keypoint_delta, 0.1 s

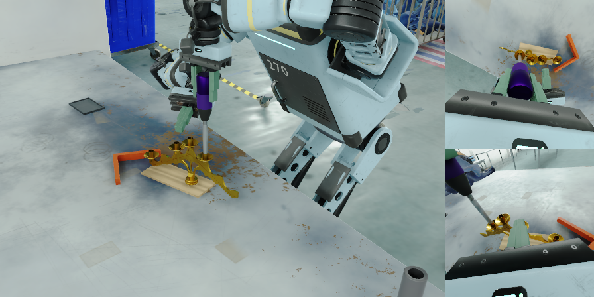R -106 544 1105, -27 34 -90, -96 0 29, 0. L -37 421 1024, -1 100 -1, -80 0 60, 36. Base. Camera 1442, 0 48 88, 100 -1 0

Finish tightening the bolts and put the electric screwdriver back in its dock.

R500500500504500499495500501 L500498500528500479471500521 B500500500
